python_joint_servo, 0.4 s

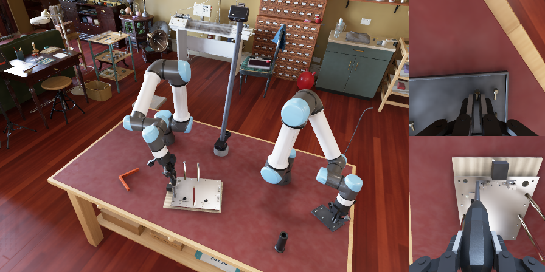R joints 15 9 103 110 70 -95, 508 -78 211, -11 32 -94, -94 -34 0, 32. L joints -79 6 138 143 90 -117, 264 762 29, 0 0 -100, 62 79 1, 6. Camera 1371 488 1252, -72 -33 -61, -42 91 2
right.servo_j([0.259, 0.149, 1.797, 1.913, 1.223, -1.663])
right.gripper.move(0.032)
left.servo_j([-1.372, 0.097, 2.408, 2.493, 1.567, -2.038])
left.gripper.move(0.006)

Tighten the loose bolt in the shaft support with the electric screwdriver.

right.servo_j([0.259, 0.152, 1.807, 1.927, 1.222, -1.662])
right.gripper.move(0.022)
left.servo_j([-1.381, 0.099, 2.406, 2.493, 1.567, -2.046])
left.gripper.move(0.008)
